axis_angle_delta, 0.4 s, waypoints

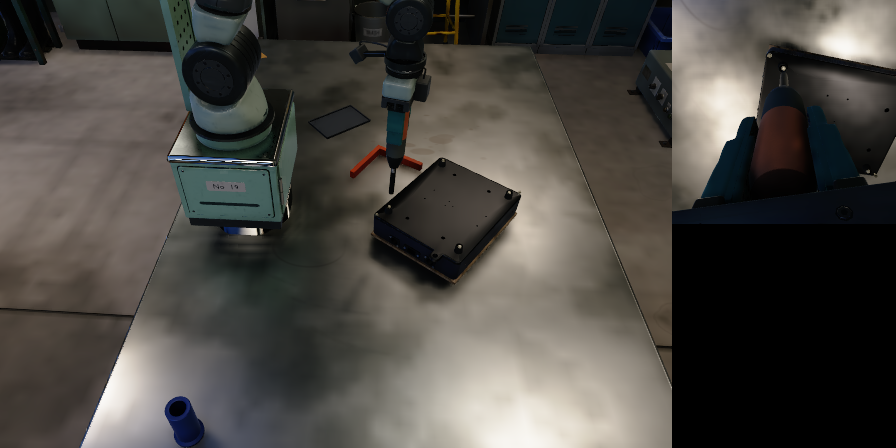R 320 -62 270, -1 0 -100, 26 96 0, 37. Camera 266 -872 831, -5 70 -71, 100 7 -1

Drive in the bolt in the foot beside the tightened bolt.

position: 0.0 0.0 -2.0; rotation: 0.46 -0.57 0.68 0.7; gripper: 0.0
